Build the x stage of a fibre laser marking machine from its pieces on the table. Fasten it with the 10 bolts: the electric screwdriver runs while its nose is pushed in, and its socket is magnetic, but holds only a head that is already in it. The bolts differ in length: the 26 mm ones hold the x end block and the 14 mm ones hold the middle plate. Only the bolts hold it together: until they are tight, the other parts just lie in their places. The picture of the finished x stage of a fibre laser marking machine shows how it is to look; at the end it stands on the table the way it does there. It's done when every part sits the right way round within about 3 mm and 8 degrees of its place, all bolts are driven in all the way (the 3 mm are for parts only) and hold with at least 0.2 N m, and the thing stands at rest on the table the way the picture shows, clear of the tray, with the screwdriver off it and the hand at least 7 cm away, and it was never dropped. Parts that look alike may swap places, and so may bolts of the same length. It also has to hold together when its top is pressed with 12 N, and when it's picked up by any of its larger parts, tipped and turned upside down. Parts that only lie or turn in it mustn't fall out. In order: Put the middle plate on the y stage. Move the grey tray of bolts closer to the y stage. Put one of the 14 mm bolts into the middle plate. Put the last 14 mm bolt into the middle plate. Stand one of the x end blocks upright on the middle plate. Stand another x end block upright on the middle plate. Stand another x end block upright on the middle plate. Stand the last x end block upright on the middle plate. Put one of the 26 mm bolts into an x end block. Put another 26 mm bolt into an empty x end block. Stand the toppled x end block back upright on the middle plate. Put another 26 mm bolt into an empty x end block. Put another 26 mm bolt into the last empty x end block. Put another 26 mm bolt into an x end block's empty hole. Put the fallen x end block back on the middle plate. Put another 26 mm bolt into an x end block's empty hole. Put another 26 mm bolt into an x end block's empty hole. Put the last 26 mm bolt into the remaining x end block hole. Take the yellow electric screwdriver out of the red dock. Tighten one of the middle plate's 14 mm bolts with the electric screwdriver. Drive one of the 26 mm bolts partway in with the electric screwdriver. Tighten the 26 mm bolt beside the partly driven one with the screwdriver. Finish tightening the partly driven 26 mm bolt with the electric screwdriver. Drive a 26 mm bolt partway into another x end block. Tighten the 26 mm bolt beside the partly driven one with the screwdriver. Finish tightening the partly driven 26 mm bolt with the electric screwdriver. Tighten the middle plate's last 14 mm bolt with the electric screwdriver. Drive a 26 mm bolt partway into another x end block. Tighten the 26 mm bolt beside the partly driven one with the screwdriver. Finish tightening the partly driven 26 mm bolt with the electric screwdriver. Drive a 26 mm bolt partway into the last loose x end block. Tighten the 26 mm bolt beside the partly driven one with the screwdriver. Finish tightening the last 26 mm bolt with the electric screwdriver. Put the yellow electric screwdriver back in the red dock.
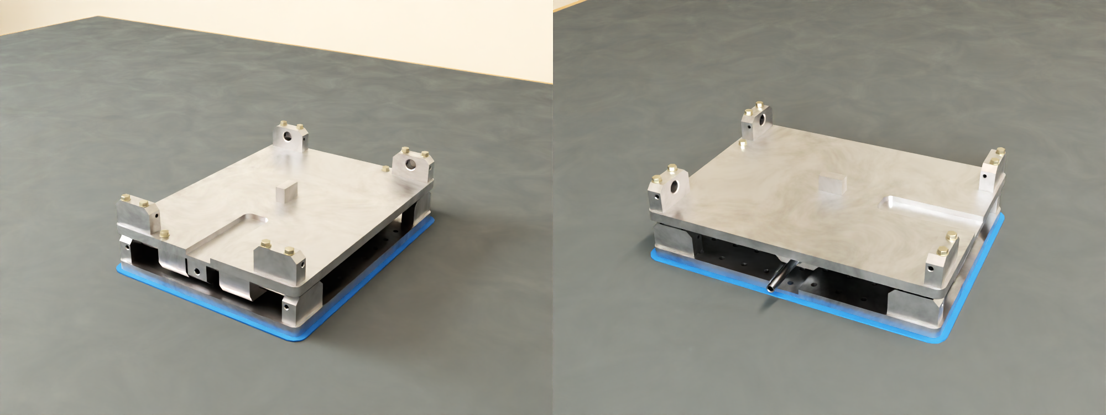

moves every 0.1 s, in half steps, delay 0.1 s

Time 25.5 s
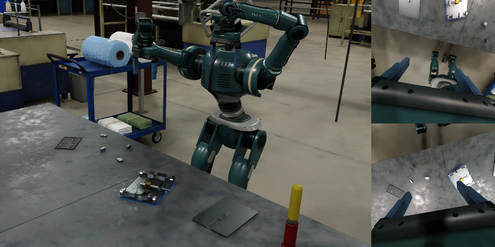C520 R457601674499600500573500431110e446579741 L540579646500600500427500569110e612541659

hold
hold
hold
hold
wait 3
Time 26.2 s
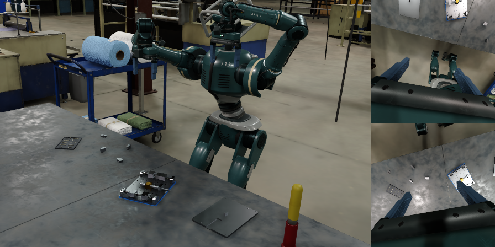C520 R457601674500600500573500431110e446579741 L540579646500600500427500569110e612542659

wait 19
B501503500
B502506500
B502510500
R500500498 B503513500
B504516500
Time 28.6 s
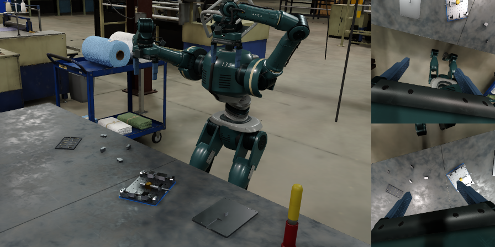C520 R458601672500600500573500431110e447579739 L541579644500600500427500569110e613542657

B505519500
B506521500
B506524500
B507526500
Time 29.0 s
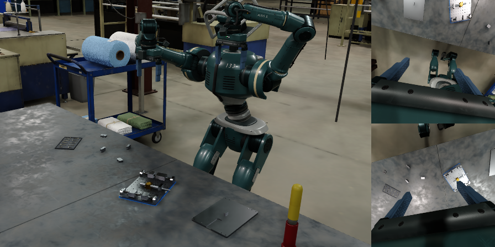C520 R462601665500600500573501431110e452579732 L546579637500600500427500569110e617542650

B507529500
B508531500
B509533500
B509535500
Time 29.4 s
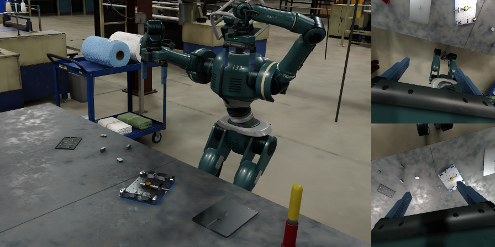C520 R469601654500600500573500431110e458579721 L552579627500600500427500569110e624542639

B509536500
B509537500
B510538500
B510538499
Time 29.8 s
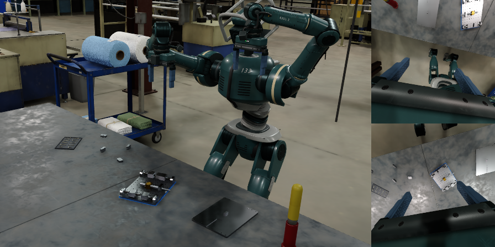C520 R478601640500600500573500431110e467579708 L561579613500600500427500569110e633542625

B510539499
B510539500
L500500500 B510540500
B510539500
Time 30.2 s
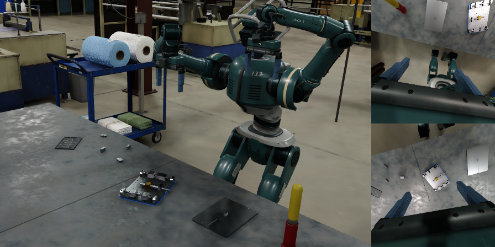C520 R487601626500600500573500431110e476579693 L570579598500600500427500569110e642542611

B510538500
B510537500
B510536500
B509534500
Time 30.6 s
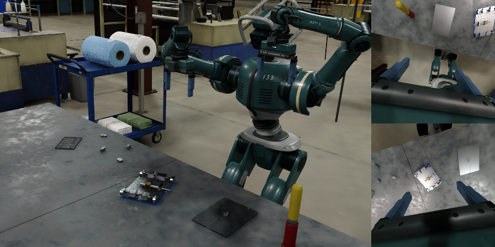C520 R496601611500600500573501431110e485579678 L579579583500600500427500569110e651542596

B508533500
B508531500
B507529500
B507526500
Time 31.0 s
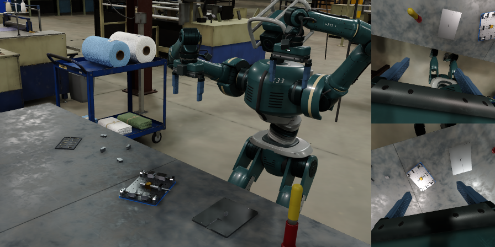C520 R504601598499600500573501431110e493579666 L587579571500600500427500569110e659542583

B506523500
B505521500
B505518500
B504515500
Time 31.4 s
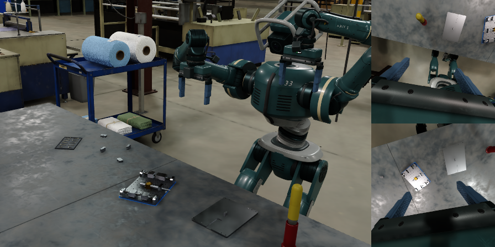C520 R510601589500600500573501431110e499579656 L593579561500600500427500569110e665542574

B503512500
B502509500
B502506500
hold
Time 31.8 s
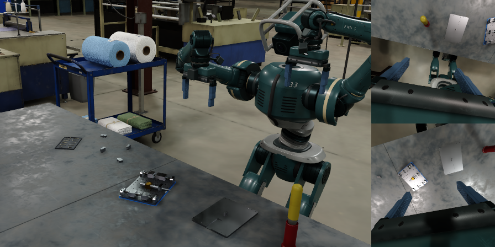C520 R513601584499600500573501431110e502579651 L596579557500600500427500569110e668542569

hold
hold
hold
hold
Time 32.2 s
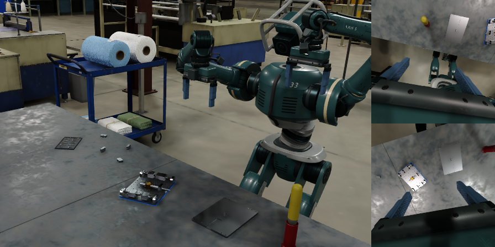C520 R513601584500600500573501431110e502579651 L596579556500600500427500569110e668542568

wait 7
R502500498500500500497
R507502495
R513512489500500500491e504490498
R520528486e504488500
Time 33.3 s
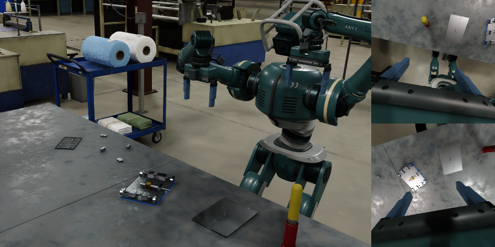C520 R513601583500600500573500431107e503579650 L596579556500600500427500569110e668542568

R526546481500498500490e504492498
R530568477e506494497
R533580475500498500488e505500492
R531584475
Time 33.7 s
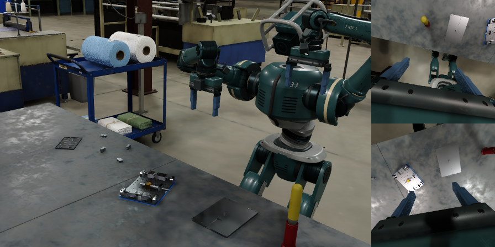C520 R519611579499600501573501432089e504577650 L596579556500600500427500569110e668542568

R528584477500498500488
R526588477
R526588477498498500488
R526588477
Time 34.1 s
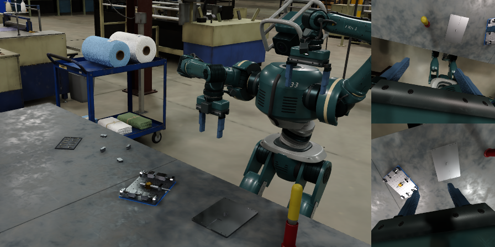C520 R525630574499600501574501433069e504583646 L596579556500600500427500569110e668541568

R524586478500498500488
R524588480e510536477
R526588482498500498488
R526586482498500500500
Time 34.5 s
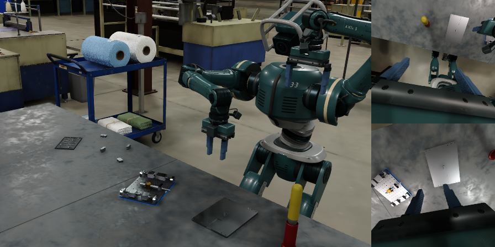C520 R531649569499600501575501434048e506592640 L596579556500600500427500569110e668541568

R526586484500498500492
R528588483
R524590482
R522590482498498500500
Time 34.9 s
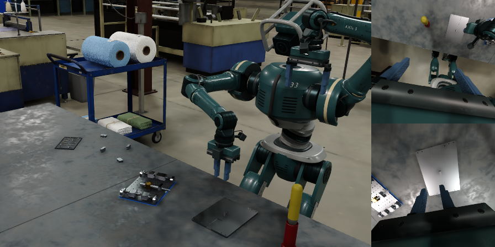C520 R537668565500600501575501434031e509602635 L596579556500600500427500569110e668541568

R516584485
R513574487
R511558491500500500503
R507538495
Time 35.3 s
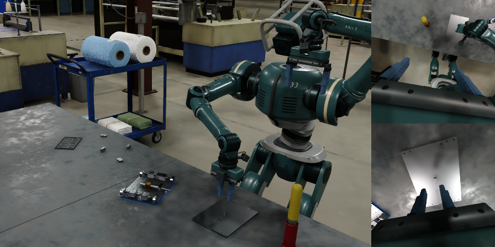C520 R540687562500600500576500435031e514612630 L596579556500600500427500569110e668541568

R502520498500498500496
hold
hold
hold
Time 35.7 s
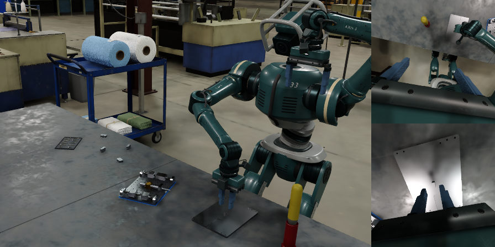C520 R541692561500600501577501436030e516615629 L596579556500600500427500569110e668541568

hold
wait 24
R500504500500500500496
R500512500
R502520498500502500491
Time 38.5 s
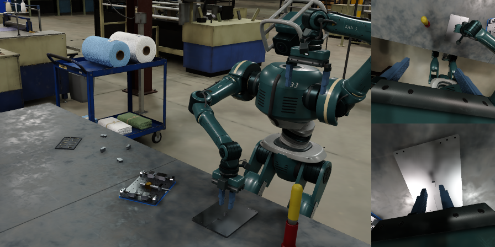C520 R541693561500600501577501436026e516615629 L596579556500600500427500569110e668541568

R500526496
R500528496
R500526500
R500520500
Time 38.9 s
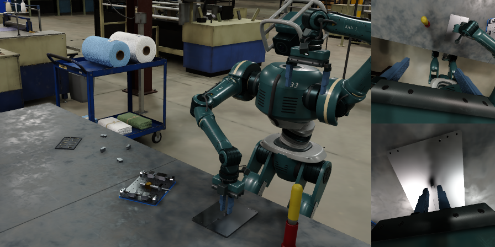C520 R542698561500600501576501435020e518618628 L596579556500600500427500569110e668541568

R500514500
R500510500500500500479
hold
hold
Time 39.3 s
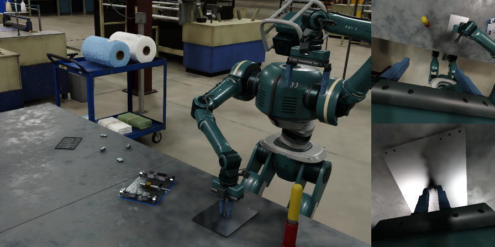C520 R542701561500600501576501435016e519620628 L596579556500600500427500569110e668541568

hold
hold
hold
R500500500
hold
hold
R500502500
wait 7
Re498508504
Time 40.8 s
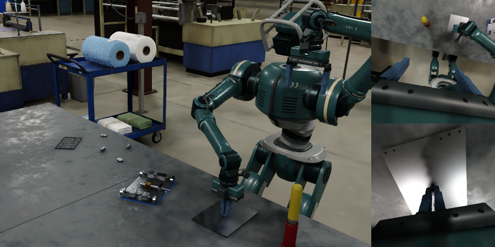C520 R542701561500600501576501435007e519621628 L596579556500600500427500569110e668541568

hold
hold
hold
R500500500
R500496500
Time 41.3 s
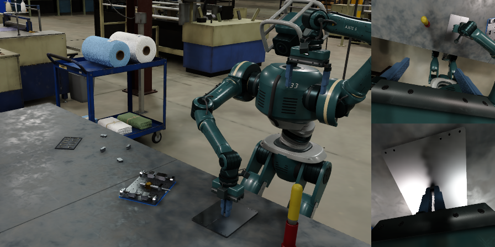C520 R542701561500600501576500435007e519622629 L596579556500600500427500569110e668542569

R500488502
R500476502500502500500
R498466500498506500500
R496458504500514500500
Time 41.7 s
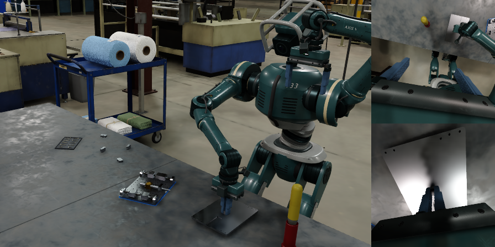C520 R542698561500600500575500434007e518620629 L596579556500600500427500569110e668542569

R487454507500522502500
R481456510500530500500
R472464517500538500500
R468470521500540500500
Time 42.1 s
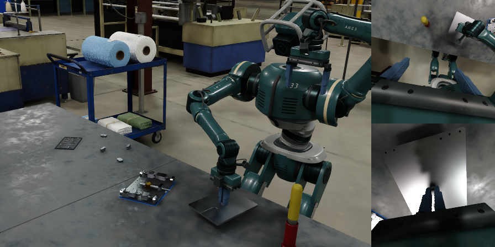C520 R538690563500600500561500421007e514615631 L596579556500600500427500569110e668542569

R466472523500540500500
R463476524500542500500
R461480526502542500500
R459482528502542500500
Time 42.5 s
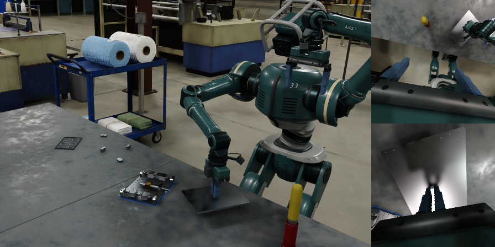C520 R530685568500600500533500406007e508612637 L596579556500600500427500569110e668542569

R457484528500542500500
R459484526500540500500
R459484524500540500500
R459486526500542500500
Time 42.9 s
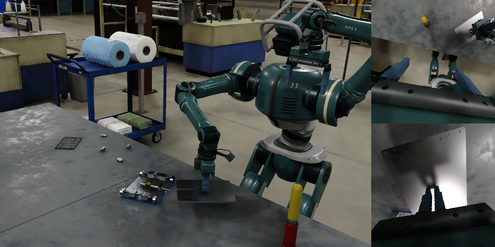C520 R521682574500600500502500400007e502610644 L596579556500600500427500569110e668542569

R459488526500542500500
R459488526500542500500
R457488526500540500500
R457488526500540500500
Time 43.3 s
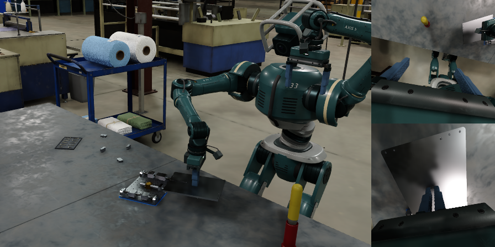C520 R511680580500600500470500405007e497609651 L596579556500600500427500569110e668542569

R457490526502542500500
R457492526502542500500
R455492526500542500500
R455492526500540500500
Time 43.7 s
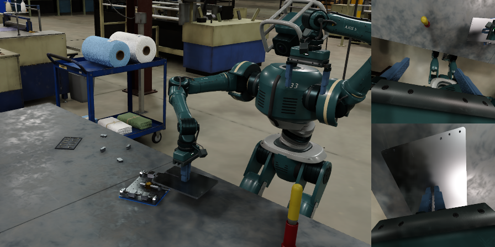C520 R502679586500600501441501419007e494608658 L596579556500600500427500569110e668542569

R455492526500540500500
R457494524500542500500
R457496524500542500500
R459496526500542500500
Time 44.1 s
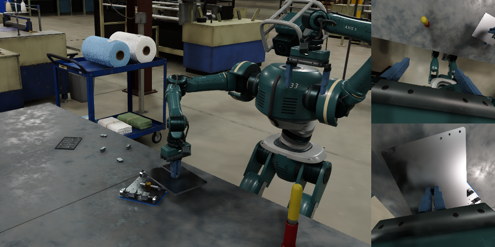C520 R492678592500600501419500442007e492607664 L596579556500600500427500569110e668542569

R459498528500542500500
R459498528500540500500
R459498528500540500500e494494523
R459500528500542500500
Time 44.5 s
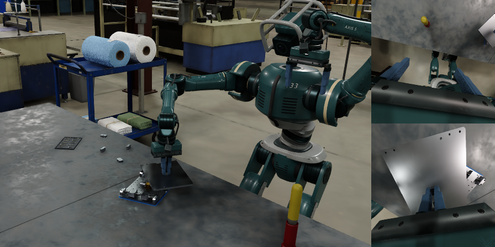C520 R483679598500600501405500470007e490608670 L596579556500600500427500569110e668542569

R457502528500542500500
R459506526500540500500
R461510524500542502500
R464516522500542502500
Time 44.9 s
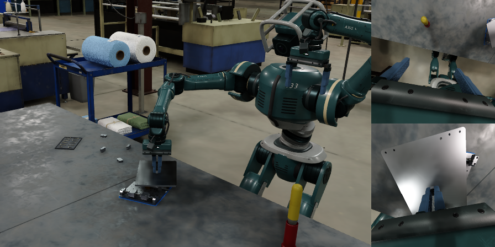C520 R474681604500600500400500502007e489608674 L596579556500600500427500569110e668542569

R470522521500538500500
R476526518500532500500
R483526512500526500500
R489522507500516500500
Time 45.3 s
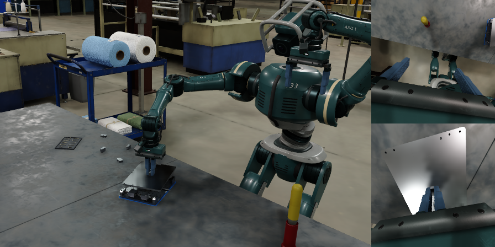C520 R468686608500600500404500529007e489610676 L596579556500600500427500569110e668542569

R496516502500508500500
R500510500
R502504500
hold
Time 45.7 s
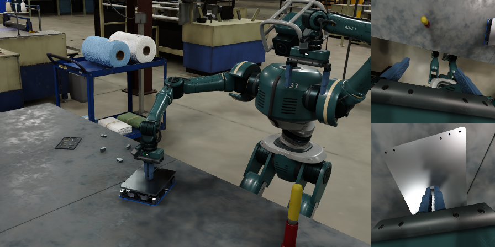C520 R467691609500600501406500535007e489613676 L596579556500600500427500569110e668542569

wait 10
R500496500
hold
hold
hold
hold
R500500498498502500500
R498504498
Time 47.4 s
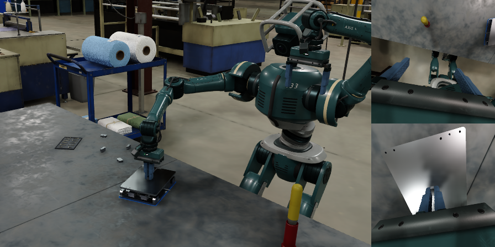C520 R467691609500600500406500535007e489613676 L596579556500600500427500569110e668542569

R498504500
R498504500
R500504500
R500502500
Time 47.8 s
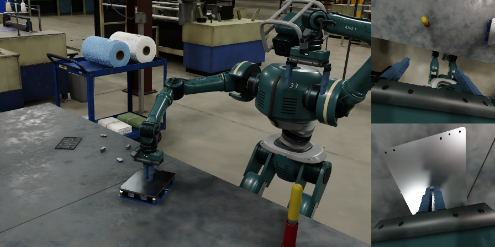C520 R466693608500600500406500535007e489614676 L596579556500600500427500569110e668542569

R500502500
R500502500
R500504500
hold
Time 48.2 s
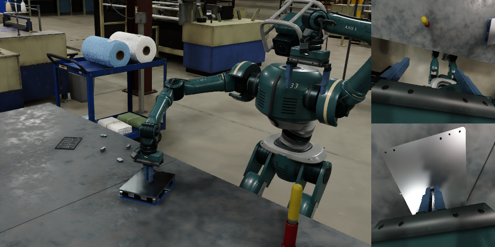C520 R467693608500600500406500535007e489614675 L596579556500600500427500569110e668542569

hold
R500498500500500500500
hold
hold
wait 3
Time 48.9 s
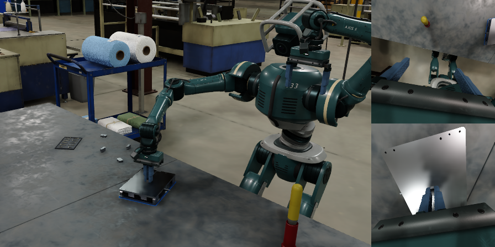C520 R467693608500600500406500535007e489614675 L596579556500600500427500569110e668542569

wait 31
R500500500500500500515
R500500500500500500512
hold
hold
hold
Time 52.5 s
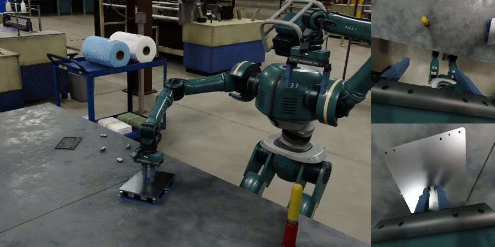C520 R467693608500600499406500535019e489614675 L596579556500600500427500569110e668542569

R500498500
R500494500
R500484500
R500476502500500500507
R493468505500498500500
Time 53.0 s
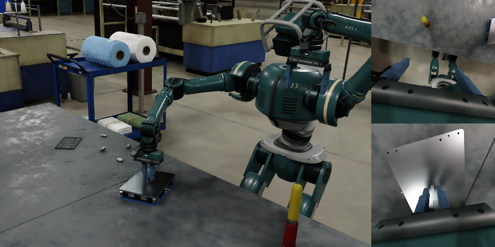C520 R467691608500600499406500535019e489613676 L596579556500600500427500569110e668542569

R489462511500496500517
R482466518500494500500
R475476528500492500518
R466488535500492500500
